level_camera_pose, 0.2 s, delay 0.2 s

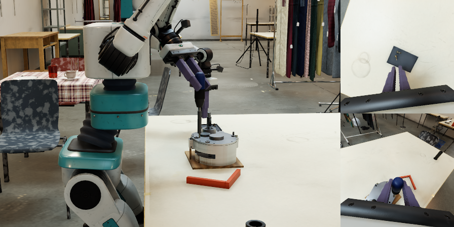R 100 250 1591, 52 71 -48, -68 0 -73, 34. L 139 459 2097, -1 100 0, 62 1 -78, 11. Base. Camera 519, 0 21 98, 100 1 0
R525563648552571452432500427034 L535615774499600500562501422011 B500500500

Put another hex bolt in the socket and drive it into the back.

R525564648552571452432500427024
